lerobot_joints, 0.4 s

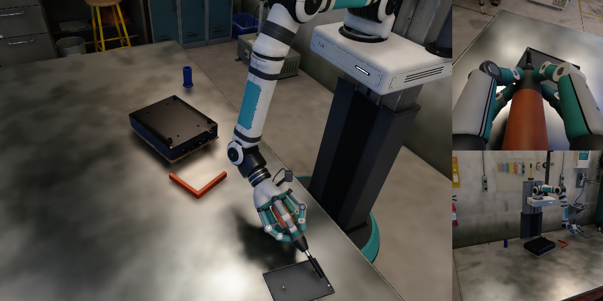R joints -15 74 94 90 65 -31, 486 350 68, -15 90 -42, 75 -17 -63, 30, tips 0 -22 146, 22 -6 146, 13 20 146, -13 20 147, -22 -6 147. Torso joints 791. Base. Camera 874 729 773, -34 -68 -65, -90 43 2
{"j1.pos": -14.8, "j2.pos": 73.5, "j3.pos": 93.5, "j4.pos": 89.9, "j5.pos": 64.7, "j6.pos": -31.5, "grip.pos": 19, "thumb_x.pos": 0.0, "thumb_y.pos": -21.8, "thumb_z.pos": 146.0, "index_x.pos": 21.5, "index_y.pos": -5.9, "index_z.pos": 145.7, "middle_x.pos": 13.3, "middle_y.pos": 19.6, "middle_z.pos": 145.5, "ring_x.pos": -13.2, "ring_y.pos": 20.1, "ring_z.pos": 146.8, "little_x.pos": -22.0, "little_y.pos": -5.7, "little_z.pos": 146.6, "t1.pos": 791.0, "forward.pos": 0.0, "left.pos": 0.0, "turn_left.pos": 0.0}

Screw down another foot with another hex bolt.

{"j1.pos": -14.0, "j2.pos": 73.2, "j3.pos": 93.4, "j4.pos": 88.5, "j5.pos": 65.2, "j6.pos": -21.4, "grip.pos": 10, "thumb_x.pos": -2.0, "thumb_y.pos": -4.6, "thumb_z.pos": 136.8, "index_x.pos": -4.3, "index_y.pos": 4.4, "index_z.pos": 128.7, "middle_x.pos": -8.3, "middle_y.pos": -5.9, "middle_z.pos": 122.6, "ring_x.pos": 9.9, "ring_y.pos": -8.5, "ring_z.pos": 120.9, "little_x.pos": 7.9, "little_y.pos": 7.2, "little_z.pos": 124.6, "t1.pos": 791.1, "forward.pos": 0.0, "left.pos": 0.1, "turn_left.pos": 0.0}
